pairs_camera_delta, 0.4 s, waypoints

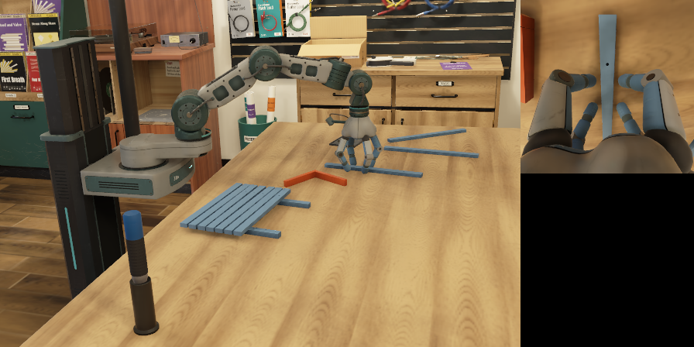R 310 -27 1956, 5 95 32, 95 -14 27, 58, tips 0 -38 158, 39 0 157, 0 38 158, -39 0 158. Base. Camera 1400, -5 -94 -32

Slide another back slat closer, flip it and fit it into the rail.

position x=+0 y=-3 z=-1 grip=-7 thumb thumb_x=+0 thumb_y=+3 thumb_z=+0 index index_x=-5 index_y=+0 index_z=+0 middle middle_x=+0 middle_y=-5 middle_z=+0 ring ring_x=+5 ring_y=+0 ring_z=+0 | base forward=+0 left=+0 turn_left=+0.0
